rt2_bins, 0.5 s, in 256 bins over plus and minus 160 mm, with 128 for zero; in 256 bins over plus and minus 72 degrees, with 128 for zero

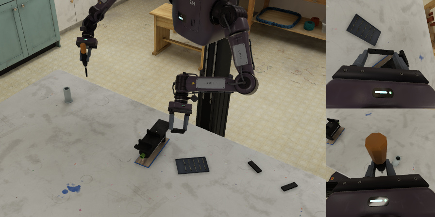R 465 -472 239, 54 54 -64, 71 -71 0, 28. L 367 225 150, 47 43 -77, 88 -19 43, 74. Base. Camera 1302 1258 1332, -50 -62 -61, -78 62 1

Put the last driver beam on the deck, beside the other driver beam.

0 128 128 128 128 128 128 254 139 71 128 152 149 73 107 128 128 128
